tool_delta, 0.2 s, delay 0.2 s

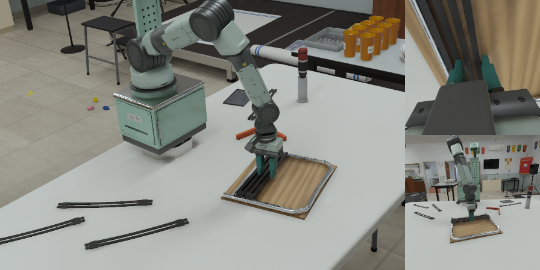R 133 974 1531, 0 100 0, 87 0 -49, 33. Camera 1006, -4 47 88, 100 8 0

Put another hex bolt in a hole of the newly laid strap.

R511496488500500496500
